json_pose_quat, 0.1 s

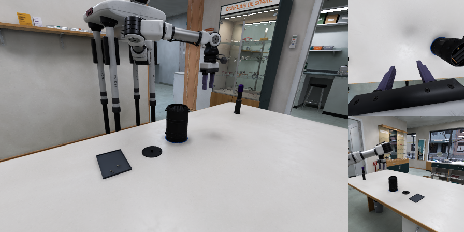R 706 118 241, 0 2 -100, 14 -99 -1, 56. Base. Camera 1242 -581 377, -71 62 -34, 65 76 3
{"arm": {"position": [0.706, 0.118, 0.241], "rotation": [0.008, -0.997, -0.071, -0.002], "gripper": 0.056}, "base": [0.000, 0.000, 0.000]}

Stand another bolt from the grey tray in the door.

{"arm": {"position": [0.712, 0.062, 0.240], "rotation": [0.003, -0.999, 0.038, 0.001]}}
